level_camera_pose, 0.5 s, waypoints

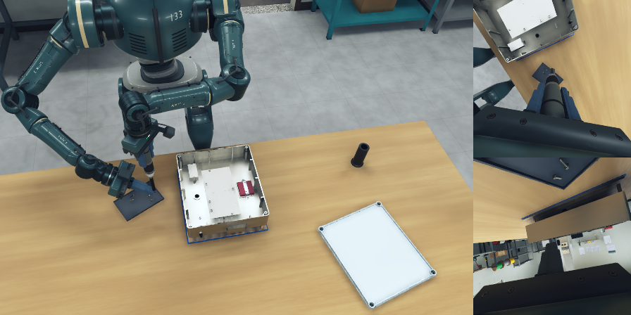R -231 1098 716, 91 40 -14, 15 0 99, 0. L -222 929 716, 2 100 -1, -41 0 -91, 30. Base. Camera 1978, 3 79 62, 100 -4 0
R442774429591540486515500599000 L444732429502600499459500409030 B500500500

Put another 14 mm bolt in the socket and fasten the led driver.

R442774429590541486515500599009 L445732429502600500459500409000
